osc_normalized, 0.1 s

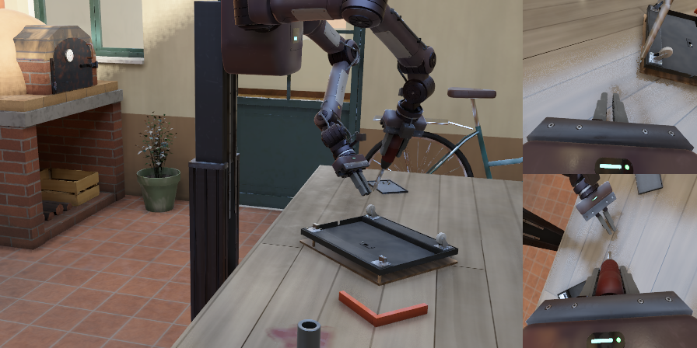R 420 -22 984, -31 32 -90, 89 43 -15, 35. L 343 108 824, 57 -43 -70, -57 -82 5, 9. Base. Camera 518 -1747 1367, -26 93 -26, 96 27 1

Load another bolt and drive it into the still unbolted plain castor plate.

[-0.010, -0.131, 0.027, -0.061, -0.020, -0.133, 0.99, 0.021, 0.131, 0.001, -0.023, 0.094, 0.172, 0.83, 0.000, 0.000, 0.000]
